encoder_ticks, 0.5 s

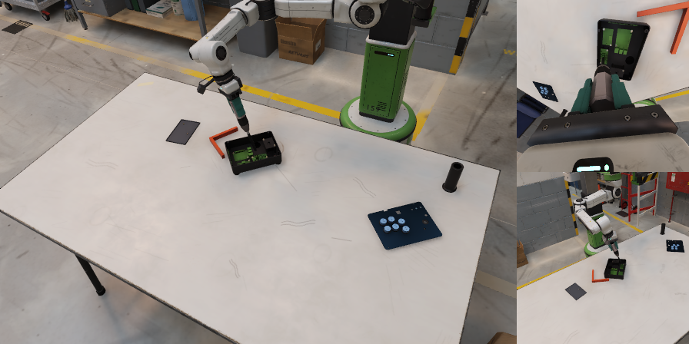R joints 85 90 -97 79 -73 84 23, 735 -312 1013, 1 28 -96, -51 -82 -25, 33. Torso joints 454. Base. Camera 1657 374 1897, -57 -39 -73, -48 87 -9
3011,3067,947,2945,1222,3009,2311,33,454,0,0,2048

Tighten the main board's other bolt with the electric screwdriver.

3003,3152,910,3097,1191,2943,2857,0,454,0,0,2048
